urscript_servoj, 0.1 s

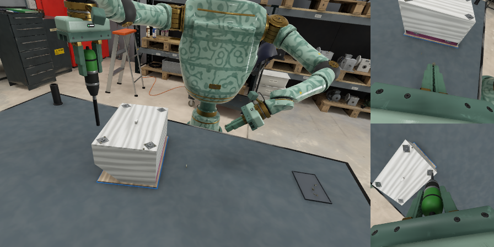R joints 96 33 -61 40 122 -141 0, 605 -397 400, 0 0 -100, 85 -52 0, 34. L joints 67 39 -87 95 119 -45 136, 453 34 178, 0 -77 -64, -100 0 -1, 2. Torso joints 384. Base. Camera 1129 -148 574, -86 2 -51, -4 99 10
servoj([1.6778, 0.5687, -1.0674, 0.6973, 2.1296, -2.4569, 0.0003]) # right
rq_move(175) # right
servoj([1.1719, 0.6854, -1.5207, 1.6631, 2.0777, -0.7918, 2.3809]) # left
rq_move(251) # left
set_torso([0.384])
set_base([0.000, 0.000, 0.0000])

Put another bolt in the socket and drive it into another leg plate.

servoj([1.6791, 0.5696, -1.0678, 0.6991, 2.1327, -2.4596, 0.0030]) # right
rq_move(197) # right
servoj([1.1719, 0.6858, -1.5210, 1.6642, 2.0767, -0.7911, 2.3816]) # left
rq_move(255) # left
set_base([0.000, 0.000, -0.0020])
